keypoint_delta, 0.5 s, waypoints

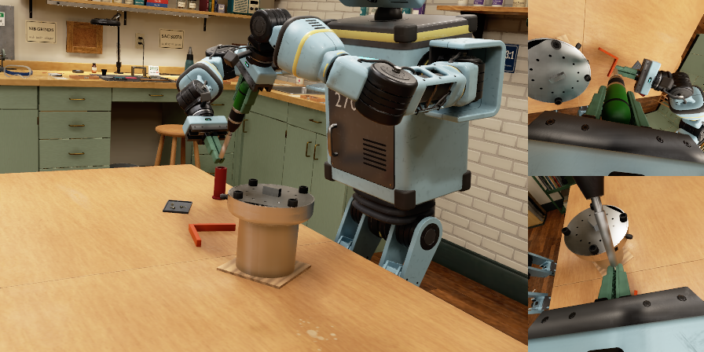R -89 333 1525, 41 63 -65, -85 0 -53, 3. L -37 179 1441, -26 87 43, -46 -50 74, 35. Base. Camera 572, 2 24 97, 100 -8 0

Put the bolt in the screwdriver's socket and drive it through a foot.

R500501501512500507487500491 L500500500504505493495495508 B500500500
